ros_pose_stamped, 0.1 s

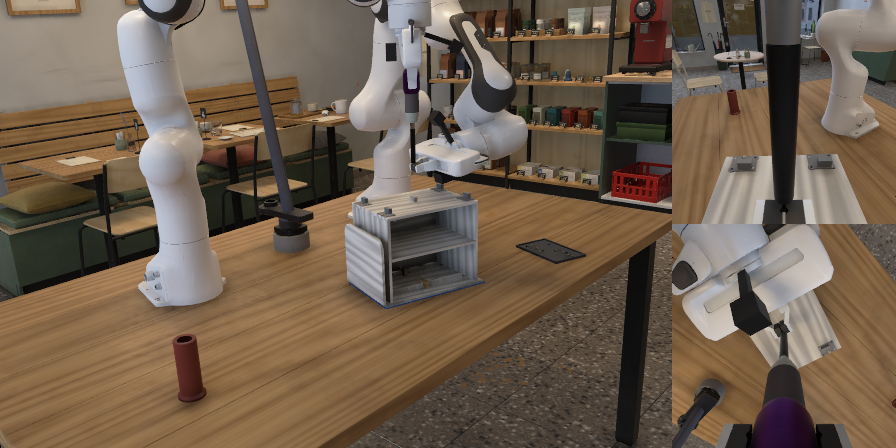R 434 11 1218, 0 1 -100, 67 -75 0, 36. L 437 21 1032, -34 -93 -16, -94 34 0, 2. Camera 1325 -1063 1343, -70 65 -30, 69 72 -6
right_pose: {position: {x: 0.4336, y: 0.0108, z: 1.2183}, orientation: {x: -0.934, y: -0.356, z: -0.002, w: 0.003}}
right_gripper: {position: 0.0365}
left_pose: {position: {x: 0.4365, y: 0.0214, z: 1.0324}, orientation: {x: 0.437, y: -0.625, z: 0.370, w: 0.530}}
left_gripper: {position: 0.0017}

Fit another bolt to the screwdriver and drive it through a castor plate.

right_pose: {position: {x: 0.4335, y: 0.0109, z: 1.2182}, orientation: {x: -0.934, y: -0.356, z: -0.002, w: 0.002}}
right_gripper: {position: 0.0267}
left_pose: {position: {x: 0.4364, y: 0.0213, z: 1.0333}, orientation: {x: 0.437, y: -0.625, z: 0.371, w: 0.530}}
left_gripper: {position: 0.0000}
